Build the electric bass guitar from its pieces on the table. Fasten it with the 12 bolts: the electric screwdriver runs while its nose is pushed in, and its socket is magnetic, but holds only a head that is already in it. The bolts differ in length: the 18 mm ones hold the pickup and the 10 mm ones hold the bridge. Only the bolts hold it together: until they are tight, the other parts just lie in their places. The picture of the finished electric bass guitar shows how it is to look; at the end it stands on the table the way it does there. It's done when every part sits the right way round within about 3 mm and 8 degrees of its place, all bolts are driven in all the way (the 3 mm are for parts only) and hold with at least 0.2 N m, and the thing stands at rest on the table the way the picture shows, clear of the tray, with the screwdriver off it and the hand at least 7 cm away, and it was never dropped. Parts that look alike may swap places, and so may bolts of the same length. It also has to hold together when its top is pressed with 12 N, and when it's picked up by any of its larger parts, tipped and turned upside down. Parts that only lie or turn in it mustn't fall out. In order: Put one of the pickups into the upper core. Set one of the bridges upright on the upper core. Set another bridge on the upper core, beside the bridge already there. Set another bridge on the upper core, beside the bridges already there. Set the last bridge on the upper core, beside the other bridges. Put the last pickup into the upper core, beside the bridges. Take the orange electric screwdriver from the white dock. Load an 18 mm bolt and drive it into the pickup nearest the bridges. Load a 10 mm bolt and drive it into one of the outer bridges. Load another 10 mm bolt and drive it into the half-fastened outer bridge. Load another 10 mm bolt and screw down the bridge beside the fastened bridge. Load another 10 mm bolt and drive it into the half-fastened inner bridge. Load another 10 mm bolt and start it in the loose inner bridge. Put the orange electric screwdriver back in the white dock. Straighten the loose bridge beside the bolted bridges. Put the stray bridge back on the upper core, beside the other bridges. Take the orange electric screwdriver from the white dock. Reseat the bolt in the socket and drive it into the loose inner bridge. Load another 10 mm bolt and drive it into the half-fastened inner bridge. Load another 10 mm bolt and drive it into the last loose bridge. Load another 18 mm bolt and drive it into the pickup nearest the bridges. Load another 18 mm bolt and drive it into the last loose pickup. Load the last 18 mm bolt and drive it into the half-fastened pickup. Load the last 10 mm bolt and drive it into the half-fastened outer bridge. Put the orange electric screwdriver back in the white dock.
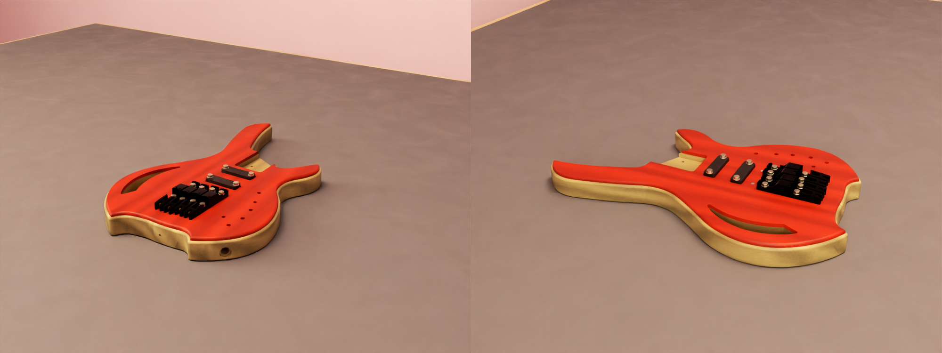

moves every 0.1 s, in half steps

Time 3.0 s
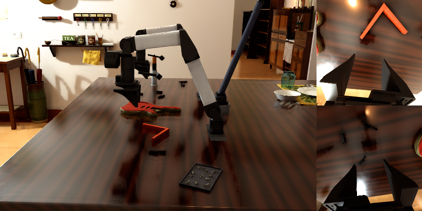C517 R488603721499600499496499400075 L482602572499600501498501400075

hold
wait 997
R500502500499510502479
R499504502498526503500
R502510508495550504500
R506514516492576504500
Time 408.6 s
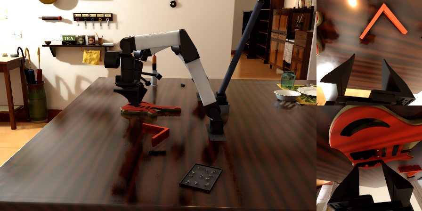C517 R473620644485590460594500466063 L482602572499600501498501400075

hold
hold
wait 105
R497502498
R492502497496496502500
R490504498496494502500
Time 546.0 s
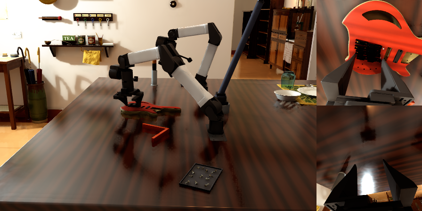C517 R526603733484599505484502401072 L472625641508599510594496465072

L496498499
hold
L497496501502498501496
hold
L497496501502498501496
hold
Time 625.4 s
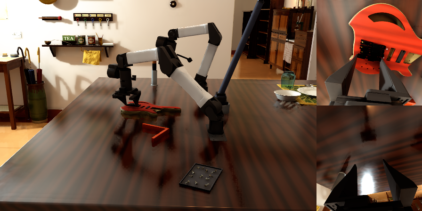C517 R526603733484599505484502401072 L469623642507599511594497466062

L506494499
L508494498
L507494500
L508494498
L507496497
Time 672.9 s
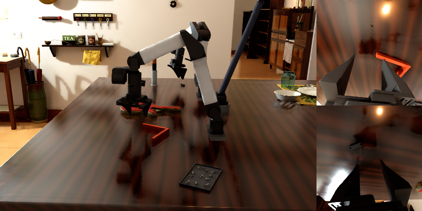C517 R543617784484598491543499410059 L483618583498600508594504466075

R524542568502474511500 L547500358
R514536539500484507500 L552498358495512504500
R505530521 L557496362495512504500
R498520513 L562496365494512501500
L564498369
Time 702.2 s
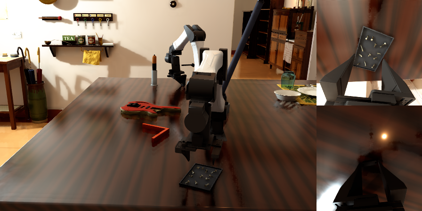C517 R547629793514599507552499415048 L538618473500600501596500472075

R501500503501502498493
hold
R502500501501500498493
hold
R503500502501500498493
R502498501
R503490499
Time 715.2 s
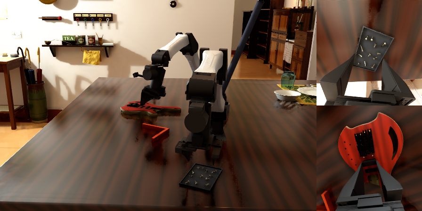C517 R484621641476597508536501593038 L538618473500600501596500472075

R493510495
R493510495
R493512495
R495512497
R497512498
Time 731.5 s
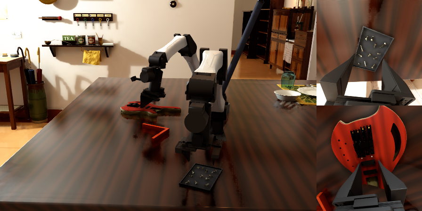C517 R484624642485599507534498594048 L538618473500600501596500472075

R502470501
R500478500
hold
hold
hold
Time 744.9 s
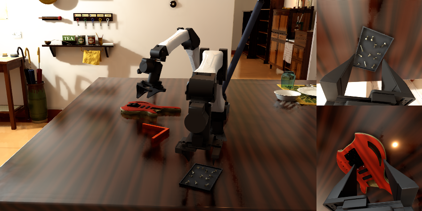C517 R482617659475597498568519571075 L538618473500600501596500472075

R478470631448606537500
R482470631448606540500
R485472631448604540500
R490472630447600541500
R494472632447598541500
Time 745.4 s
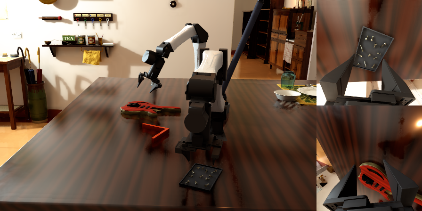C517 R482613686454589495588546512075 L538618473500600501596500472075

R497470634448596544500
R500470634448594544500
R503468633448592547500
R503468633449588550500
R507468631447586551500
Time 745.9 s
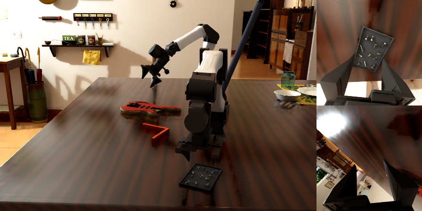C517 R486609714434575505564560452075 L538618473500600501596500472075

R509468628448582554500
R511466624447578558500
R513464626448574561500
R514460627450572565500
R516454625454570570500
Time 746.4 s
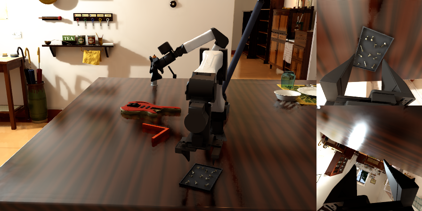C517 R492606741421555526510554416075 L538618473500600501596500472075

R518450625458568575500
R519446630460566579500
R523442635464564584500
R526442638468560588500
R528442631476554583500
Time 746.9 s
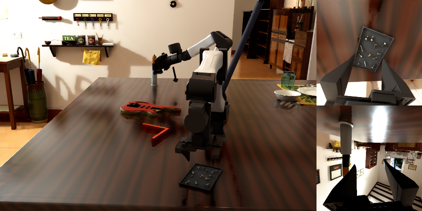C517 R501602768422531554454528416075 L538618473500600501596500472075

R527446623483548578500
R516456606490538564500
R504472583495526543500
R490480556498514528500
R482484536
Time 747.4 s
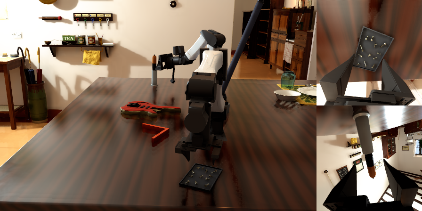C517 R505600785430517569431508428075 L538618473500600501596500472075

R482484522502502511500
R485486511
hold
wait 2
R494490501
hold
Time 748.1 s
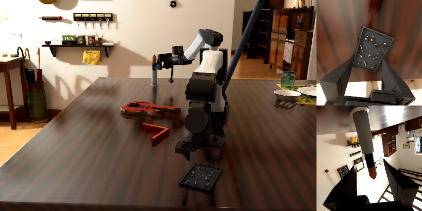C517 R503599787430515570430506428075 L538618473500600501596500472075

hold
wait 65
R494490505502500504500
R488486511505502506500
R480486518
R474488523508502506500
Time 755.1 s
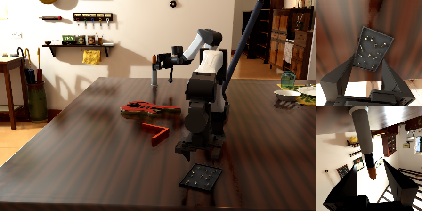C517 R502599788430514570430506428075 L538618473500600501596500472075

R473492528507502505500
R472496529505502503500
R474494531
R474490531
R477490530
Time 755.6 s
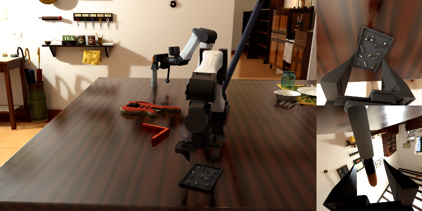C517 R497601793430514570430506429075 L538618473500600501596500472075

R478492528
R481494524
R486496517
hold
hold
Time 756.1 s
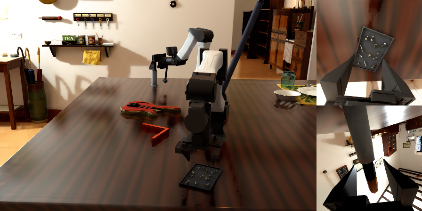C517 R494601796430513570430506429075 L538618473500600501596500472075

hold
R498492506503502502460
R498492506502502501460
R499492504502502501460
R499492504502500501460
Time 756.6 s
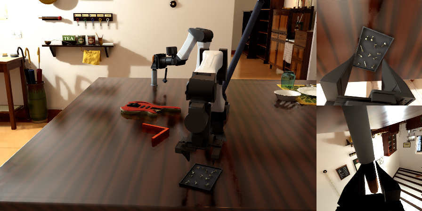C517 R494601797430512571430506429030 L538618473500600501596500472075

R499496502502500501500
R499496502
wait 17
R498492503
R495482504
R493470507
R494468505501500498500
R496464502500500500500
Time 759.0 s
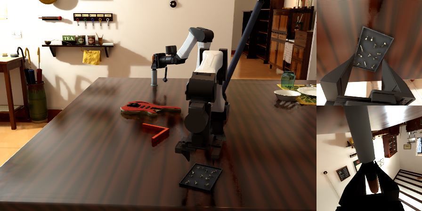C517 R493599797430515570430506429029 L538618473500600501596500472075

R498454499502500501500
R501448496
R502438497
R502426497
R504420498
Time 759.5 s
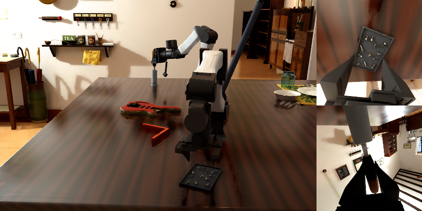C517 R493589796430514570430506429029 L538618473500600501596500472075

R505418496502500501500
R505418496502500501500
R502418497502500501500
R502416497503500502500
R499416497505500503500
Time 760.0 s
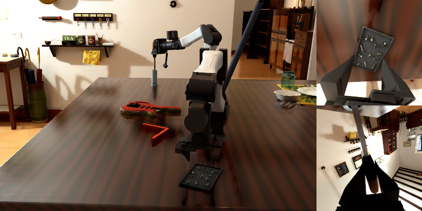C517 R494574796430512570430506429029 L538618473500600501596500472075

R500424500507500505500
R499436502505500506500
R499454502
R499468502
hold
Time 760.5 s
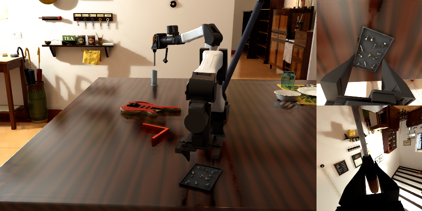C517 R494567796430512570430506429029 L538618473500600501596500472075

hold
hold
hold
hold
hold
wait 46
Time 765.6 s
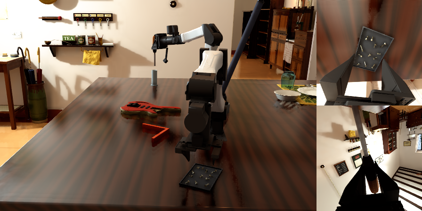C517 R494567796430512570430506429029 L538618473500600501596500472075

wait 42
R495478497505496506500 L503500499500508500496
R489482480507488505500 L509500497497524501500
R482486459506476502500 L517500493494544501500
R477488431504462501500 L526504494493570500500
R473490409504450501500 L533506491490592500500
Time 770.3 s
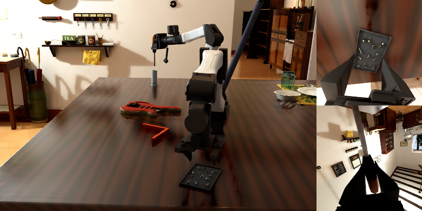C517 R493567792426513566435506425029 L540618473500600501592500460071

R473492391504444501500 L539510493491606499496
R475494381503440499500 L543512491493610500500
R478494373503440499500 L540514491494602498496
R482492371502440501500 L535518492494586498500
R488492370502440501500 L526522498497562498496
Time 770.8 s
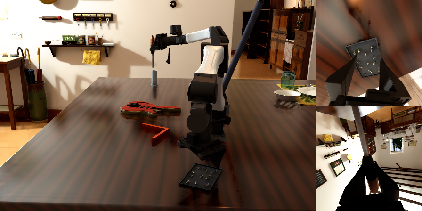C517 R490567772409514539461507408029 L547621476501600500557500418063

R490494371502440501500 L519522501498540499500
R491494372503440502500 L511522498498522499496
R491496372503442502500 L506516495496512499500
R494496372503442502500 L504510491496506499496
R497492374503444502500
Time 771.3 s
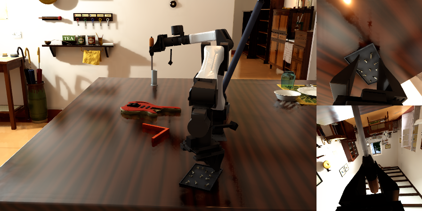C517 R488568749401515507494506400029 L549625477502600502544501410051

R502490375502444504500 L502500490494504501496
R505490377502444504500
R510492380501446503500 L503498495497502501496
R512492381501446503500
R514494381502446504500 L501498496497502501496
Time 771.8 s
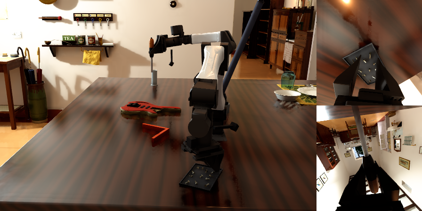C517 R489567727404515475526505403029 L549626477501600501543500410043

R515494379501446506500
R517494380501446506500 L501498496497502501496
R518492383501446506500
R518486383502446508500 L501496496497502501496
R519484384500446510500
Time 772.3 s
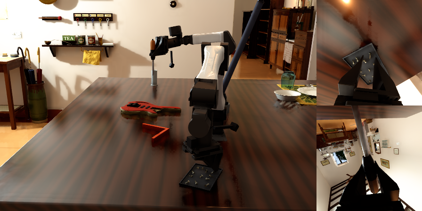C517 R492568706417515446555504417029 L549626477501600500543500410031

R520482383499446512500 L501496496498502499496
R520480383499446512500 L501498496
R522478384498446513500 L501498496498502499496
R523474387497446515500
R523476389497446515500 L502498497498502499496
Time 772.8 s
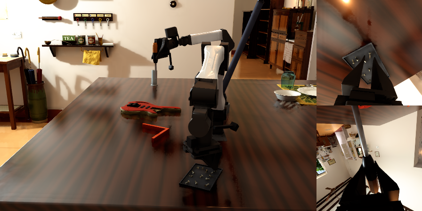C517 R496569684440515422579501439029 L549626476501600500543500410023

R524476388496446517500
R529474388496444517500 L502498497498502499496
R533474389494444515500
R535472390493442514500
R537474390493442514500
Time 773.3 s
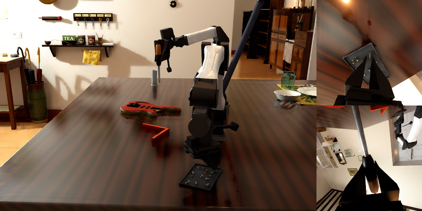C517 R502569663469513406595500468029 L549625476501600500543500410015

R538476392491442513500
R538478395491442513500
R537480401490444510500 L502498497498502499503
R534482409490448510500
R528484427492458509500 L502498497498502499496
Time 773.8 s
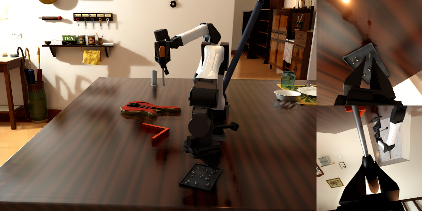C517 R509569644502510401600498501029 L549625476501600500543499410018

R522486447493470510500
R514484469
R507484483
hold
hold
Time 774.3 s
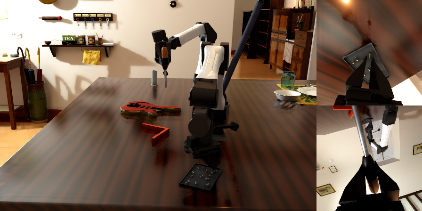C517 R512569637513509401599499513029 L549625476501600500543499410014

hold
hold
hold
hold
hold
hold
hold
hold
R499486497494496508500
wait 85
L502500497498502499503
L502506497
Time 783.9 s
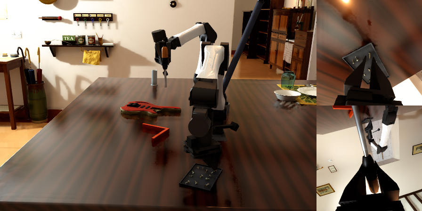C517 R512569637513509401599499513029 L549625476501600500543499410017

L502512497
L502514497
L502516494
L502516494
L502516494
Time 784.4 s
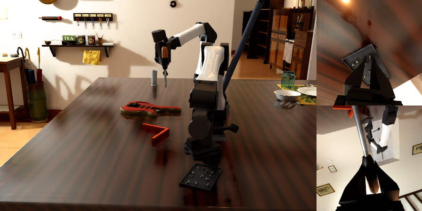C517 R512569637513509401599499513029 L549628477501600500543499410017

L502516494
hold
L502510494
hold
L502506497
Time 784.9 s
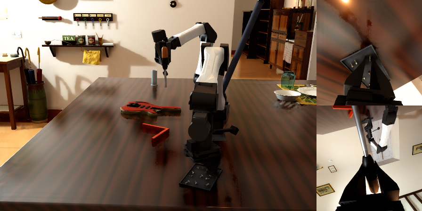C517 R512569637513509401599499513029 L549629476501600500543499410017

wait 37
L502506497
hold
L502506497500502500496
hold
L502506494498502499497
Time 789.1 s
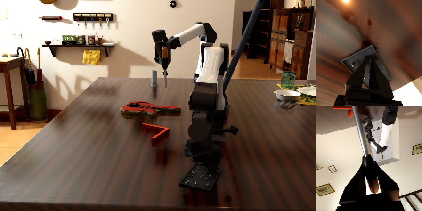C517 R512569637513509401599499513029 L549629477501600500543500410013

hold
L502506494498502499497
hold
L503506492498502499497
hold
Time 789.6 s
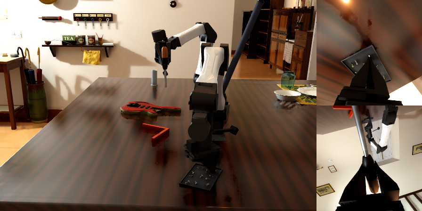C517 R512569637513509401599499513029 L549629477501600500543500410001

hold
hold
L502506494
L502506494498502499506
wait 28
L503504495
L503498499
L503488502
L499476504
L497460508497506498500
L492448519495520494500
L488442535492538487500
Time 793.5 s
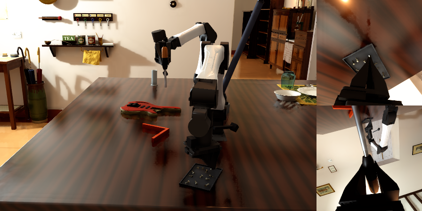C517 R511569637513509401599499513029 L549626477501600499542498409002

L475448561486558481500
L466456584482574477500
L459466601478582475500
L456474609475586476500
L457480611473588476500
